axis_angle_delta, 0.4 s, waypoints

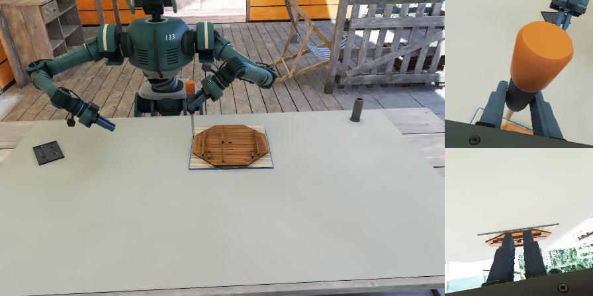R 406 -176 114, -7 75 -66, -99 -12 -3, 12. L 477 154 237, 13 -79 -60, -99 -17 0, 29. Base. Camera 1610 221 793, -83 3 -55, 5 100 -1

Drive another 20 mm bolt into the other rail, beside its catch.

right position: -0.6 -9.6 -1.4; rotation: -0.90 -0.16 0.40 18.9
left position: 1.7 3.4 -3.8; rotation: 0.92 0.27 0.28 0.2; gripper: 0.0
base: 0.0 0.0 0.0
